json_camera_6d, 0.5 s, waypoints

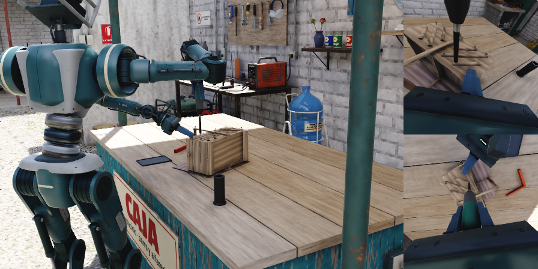R -10 -163 1793, 17 93 32, -57 -17 81, 32. L -47 0 1799, 88 47 -8, -22 25 -94, 0. Base. Camera 599, -3 -97 -24
{"right": {"position": [-0.010, -0.163, 1.793], "rotation": [-0.806, 0.323, -0.496, -0.566, -0.174, 0.806], "gripper": 0.032}, "left": {"position": [-0.047, 0.000, 1.799], "rotation": [0.426, -0.846, -0.320, -0.217, 0.248, -0.944], "gripper": 0.000}, "base": [0.000, 0.000, 0.000]}

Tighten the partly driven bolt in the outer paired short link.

{"right": {"position": [-0.010, -0.156, 1.795], "rotation": [-0.806, 0.323, -0.496, -0.566, -0.174, 0.806], "gripper": 0.000}, "left": {"position": [-0.046, 0.001, 1.800], "rotation": [0.429, -0.845, -0.320, -0.216, 0.247, -0.944], "gripper": 0.000}, "base": [0.000, 0.000, 0.000]}
